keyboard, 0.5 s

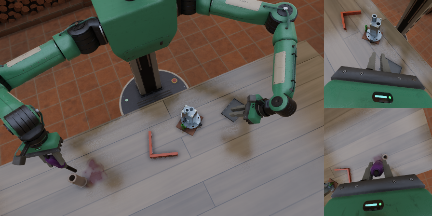R -438 750 195, 7 94 -34, -99 1 -17, 28. L 224 904 434, -67 70 25, 35 0 94, 15. Camera 1062, -8 88 46, 100 9 0

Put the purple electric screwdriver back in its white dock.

R> a29 f40 s15 e1 x28
